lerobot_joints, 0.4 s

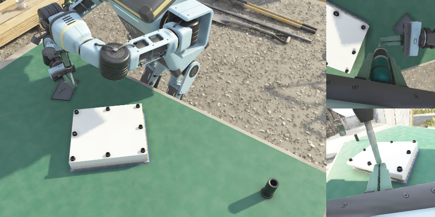R joints 58 44 -57 101 132 -44 96, 443 -53 905, 0 99 -15, 100 0 0, 2. L joints 118 6 -80 90 95 -100 65, 443 -42 1052, 0 -1 -100, -34 -94 1, 31. Torso joints 436. Base. Camera 745 915 1819, -43 -49 -76, -76 65 0
{"right_j1.pos": 58.1, "right_j2.pos": 43.9, "right_j3.pos": -56.8, "right_j4.pos": 101.2, "right_j5.pos": 132.0, "right_j6.pos": -43.5, "right_j7.pos": 95.7, "right_grip.pos": 2, "left_j1.pos": 117.9, "left_j2.pos": 6.0, "left_j3.pos": -80.2, "left_j4.pos": 90.4, "left_j5.pos": 94.8, "left_j6.pos": -99.9, "left_j7.pos": 65.4, "left_grip.pos": 28, "t1.pos": 436.3, "forward.pos": 0.0, "left.pos": 0.0, "turn_left.pos": 0.0}

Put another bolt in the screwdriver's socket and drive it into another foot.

{"right_j1.pos": 58.1, "right_j2.pos": 43.9, "right_j3.pos": -56.7, "right_j4.pos": 101.2, "right_j5.pos": 132.1, "right_j6.pos": -43.6, "right_j7.pos": 95.7, "right_grip.pos": 0, "left_j1.pos": 117.8, "left_j2.pos": 6.0, "left_j3.pos": -80.2, "left_j4.pos": 90.8, "left_j5.pos": 94.7, "left_j6.pos": -99.9, "left_j7.pos": 65.8, "left_grip.pos": 0, "t1.pos": 436.4, "forward.pos": 0.0, "left.pos": 0.0, "turn_left.pos": 0.0}
